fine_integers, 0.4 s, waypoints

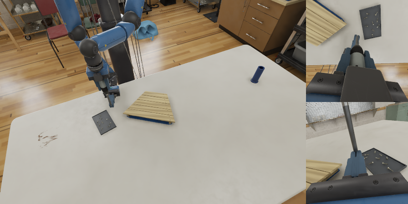R 411 -185 74, 96 -26 -9, -26 -96 0, 1. L 420 -187 231, 0 0 -100, -22 -98 0, 33. Base. Camera 1102 -160 832, -61 20 -76, 38 92 -6
41060,-18460,7442,21790,-2900,19851,144,42024,-18746,23101,-31208,3434,68,3267,0,0,0

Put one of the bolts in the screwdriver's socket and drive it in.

41053,-18409,7634,21695,-2885,19957,5,41860,-18662,23300,-31234,3462,89,0,1,13,2
